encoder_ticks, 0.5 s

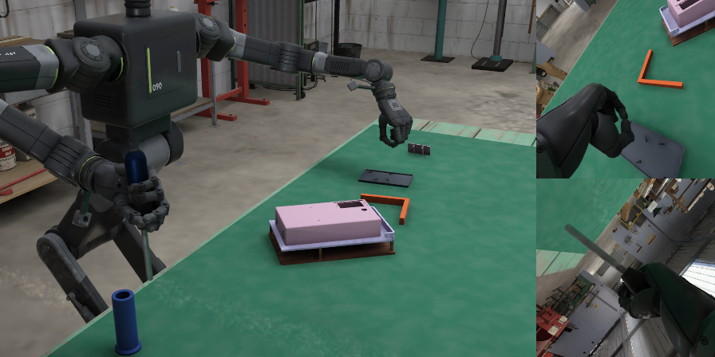R joints 46 101 -69 110 -41 -25 43, 472 -581 293, 70 -71 -8, 70 71 -12, 0, tips 16 47 122, 23 58 124, 6 53 124, -10 37 76, -22 36 73. L joints 49 62 -46 75 89 -59 -31, 522 427 118, -5 0 -100, -85 53 4, 0, tips 18 -38 104, 20 -53 105, 6 -43 72, -10 -40 65, -21 -39 58. Torso joints 309. Base. Camera 1086 -1271 719, -46 81 -37, 87 49 -1
2572,3200,1265,3303,1579,1766,2540,0,16,47,122,23,58,124,6,53,124,-10,37,76,-22,36,73,2600,2758,1525,2907,3061,1372,1700,0,18,-38,104,20,-53,105,6,-43,72,-10,-40,65,-21,-39,58,309,0,0,2048

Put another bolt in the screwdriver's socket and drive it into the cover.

2571,3203,1269,3303,1588,1770,2536,0,16,53,120,23,56,123,6,50,123,-10,41,66,-21,39,60,2532,2751,1552,2749,3124,1428,1539,2,17,-34,106,19,-60,108,6,-44,74,-10,-40,66,-21,-39,59,309,0,0,2048
